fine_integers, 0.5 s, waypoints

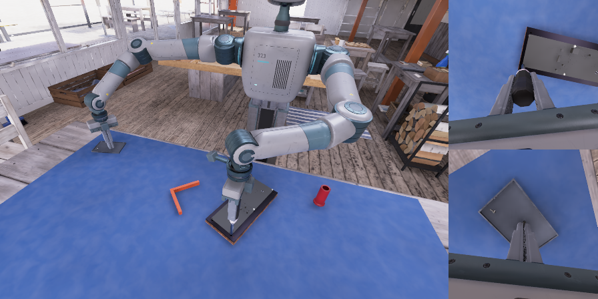R 402 -777 15, 0 0 -100, -83 56 0, 2. L 706 -10 158, 0 0 -100, -100 6 0, 32. Base. Camera 1121 57 726, -77 -20 -61, -29 96 4
40165,-77653,1505,14749,-27692,-30,235,70551,-1033,15845,21525,-22873,22,3215,0,0,0

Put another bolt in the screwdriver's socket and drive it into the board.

40221,-77666,2883,14741,-27690,-26,529,70559,-1050,15456,21551,-22873,48,2215,7,-1,4
